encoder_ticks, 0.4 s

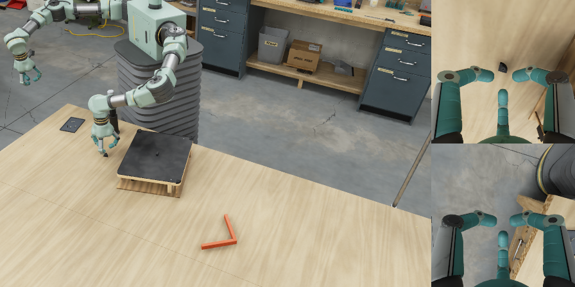R joints 92 30 -110 64 -114 101 77, 587 -293 126, -14 -14 -98, -25 96 -10, 24, tips 0 -20 133, 18 10 133, -17 10 132. L joints 81 51 -107 100 -123 81 -160, 476 302 42, 0 0 -100, -99 14 0, 33, tips 0 25 133, 21 -12 133, -21 -12 132. Torso joints 371. Base. Camera 988 1614 1162, -52 -59 -61, -78 62 8
3091,2393,797,2772,752,3202,2921,24,0,-20,133,18,10,133,-17,10,132,2975,2626,833,3181,648,2965,230,33,0,25,133,21,-12,133,-21,-12,132,371,0,0,2048

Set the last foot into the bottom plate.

3090,2393,797,2771,752,3202,2921,24,0,-20,133,18,10,133,-18,10,133,2959,2622,835,3172,644,2949,236,33,0,25,133,21,-13,133,-21,-12,132,371,0,0,2048
